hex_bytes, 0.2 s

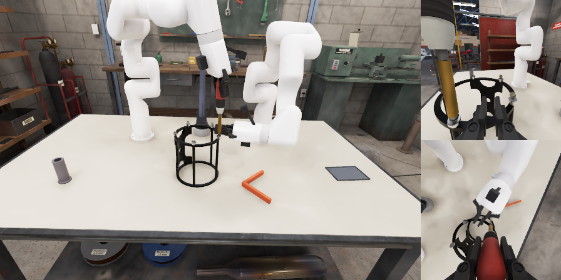R 41 181 719, 26 96 9, 39 -1 -92, 31. L 53 355 766, -98 0 18, 18 1 98, 12. Camera 559, 1 46 89, 100 -3 0

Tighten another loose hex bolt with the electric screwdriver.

800800800800800800FFF800800800800800800DCF
